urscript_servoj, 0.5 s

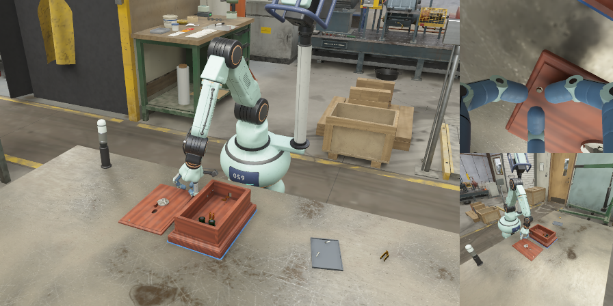R joints 9 22 123 -27 37 22, 319 -129 22, -21 -27 -94, 97 -14 -17, 20, tips 0 -18 133, 16 9 132, -16 9 133. Torso joints 180. Base. Camera 1561 565 907, -82 -34 -45, -39 92 2
servoj([0.1498, 0.3880, 2.1473, -0.4710, 0.6370, 0.3780])
rq_move(220)
set_thumb([0.000, -0.018, 0.133])
set_index([0.016, 0.009, 0.132])
set_middle([-0.016, 0.009, 0.133])
set_torso([0.180])
set_base([0.000, 0.000, 0.0000])

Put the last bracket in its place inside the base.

servoj([0.1561, 0.2548, 2.1341, -0.3993, 0.7685, 0.2776])
set_index([0.015, 0.009, 0.132])
set_base([0.000, 0.000, 0.0001])
